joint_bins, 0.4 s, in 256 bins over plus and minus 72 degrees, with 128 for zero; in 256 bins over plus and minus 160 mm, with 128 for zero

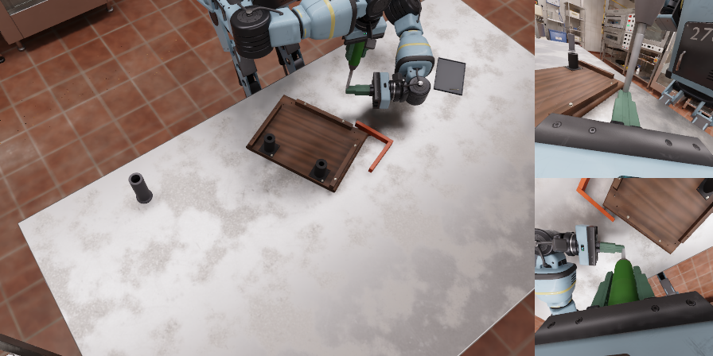R joints 130 17 -88 97 -76 93 -81, 461 -22 999, -5 2 -100, -33 -95 0, 33. L joints 80 13 -62 54 -45 93 -99, 465 -14 841, -63 -77 -7, -78 63 0, 0. Torso joints 385. Base. Camera 1085 -767 1961, -39 28 -88, 57 82 1

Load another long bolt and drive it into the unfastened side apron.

129 128 129 127 129 129 128 0 128 128 128 128 128 128 128 0 128 128 128 128
